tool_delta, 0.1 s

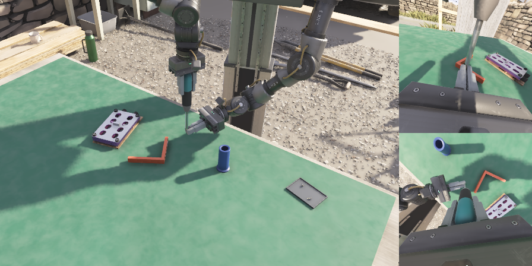R -31 659 1049, -1 100 0, -84 -1 -54, 33. L -23 839 1053, -85 18 -50, -50 0 86, 2. Base. Camera 926, 1 63 78, 100 -2 0

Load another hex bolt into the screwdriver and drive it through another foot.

R500503500501500500467 L501500501500500500498 B500500500
